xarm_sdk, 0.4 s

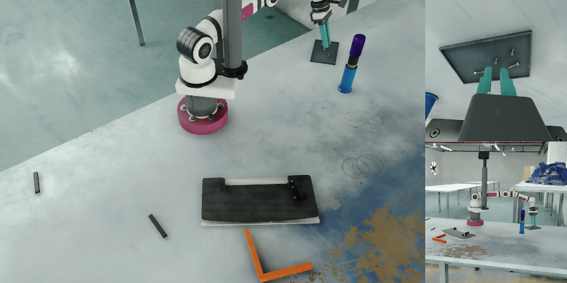R -441 399 35, 13 31 -94, -92 39 0, 13. Camera 812 264 857, -63 -18 -76, -21 98 -6
arm.set_servo_cartesian([-440.5, 399.3, 35.1, -179.9, 19.8, -113.0])
arm.set_gripper_position(141)

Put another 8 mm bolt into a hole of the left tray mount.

arm.set_servo_cartesian([-441.2, 400.2, 33.6, -180.3, 19.7, -113.2])
